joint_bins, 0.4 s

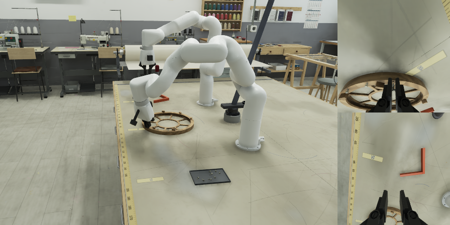R joints 27 -12 -39 126 -8 63 68, 469 -431 231, 0 0 -100, -97 -25 0, 24. L joints 7 32 15 105 15 52 52, 543 89 54, -22 -28 -93, 69 -72 5, 6. Camera 728 1462 645, -20 -91 -35, -98 21 2

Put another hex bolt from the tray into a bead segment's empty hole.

128 128 128 128 128 128 128 69 128 129 128 128 128 127 128 1
